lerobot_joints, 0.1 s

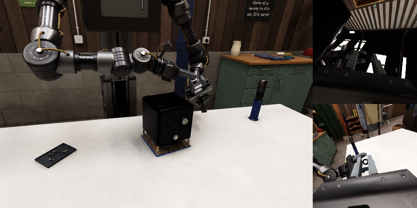R joints 44 15 -85 104 -3 -24 -132, 440 172 272, 32 91 -27, 94 -33 0, 17. L joints 5 33 -59 80 52 57 16, 440 199 242, 55 -57 61, 29 81 51, 40. Torso joints 877. Base. Camera 1010 -241 447, -83 38 -40, 41 91 2
{"right_j1.pos": 44.1, "right_j2.pos": 14.5, "right_j3.pos": -84.6, "right_j4.pos": 104.0, "right_j5.pos": -3.1, "right_j6.pos": -24.0, "right_j7.pos": -132.4, "right_grip.pos": 15, "left_j1.pos": 5.2, "left_j2.pos": 32.8, "left_j3.pos": -58.7, "left_j4.pos": 80.1, "left_j5.pos": 52.0, "left_j6.pos": 57.5, "left_j7.pos": 15.9, "left_grip.pos": 36, "t1.pos": 876.8, "forward.pos": 0.0, "left.pos": 0.0, "turn_left.pos": 0.0}

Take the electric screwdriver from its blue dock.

{"right_j1.pos": 49.5, "right_j2.pos": 16.6, "right_j3.pos": -84.9, "right_j4.pos": 105.2, "right_j5.pos": -11.7, "right_j6.pos": -22.7, "right_j7.pos": -126.6, "right_grip.pos": 0, "left_j1.pos": 8.0, "left_j2.pos": 36.6, "left_j3.pos": -60.8, "left_j4.pos": 80.0, "left_j5.pos": 49.4, "left_j6.pos": 52.6, "left_j7.pos": 13.0, "left_grip.pos": 56, "t1.pos": 877.0, "forward.pos": -0.1, "left.pos": 0.0, "turn_left.pos": 0.0}
